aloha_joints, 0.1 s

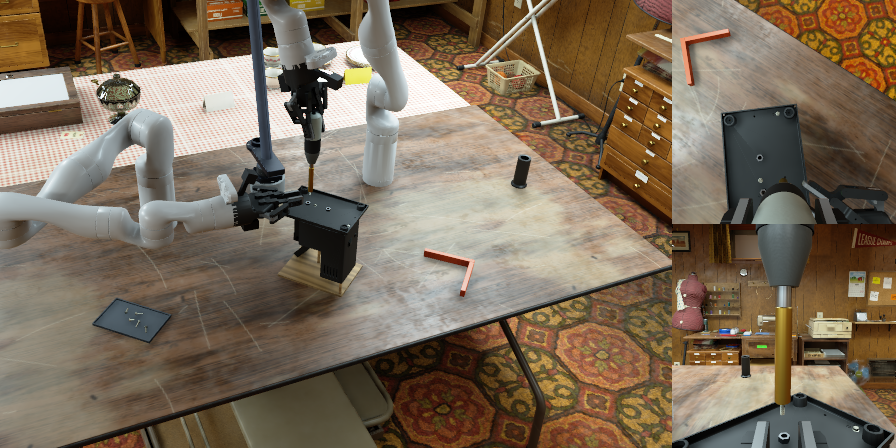R joints -57 96 -84 123 7 23 92, 405 -91 243, 1 100 -1, 100 -1 0, 17. L joints 58 27 1 52 17 101 92, 406 -42 425, 24 16 -96, 56 -83 0, 36. Camera 1738 -633 1211, -73 36 -58, 41 91 5
[1.008, 0.472, 0.022, 0.908, 0.291, 1.755, 1.612, 0.42, -0.996, 1.682, -1.471, 2.155, 0.119, 0.403, 1.611, 0.20]

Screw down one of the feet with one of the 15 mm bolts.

[1.000, 0.458, 0.006, 0.914, 0.298, 1.745, 1.673, 0.00, -1.070, 1.611, -1.481, 2.118, 0.129, 0.523, 1.600, 0.09]
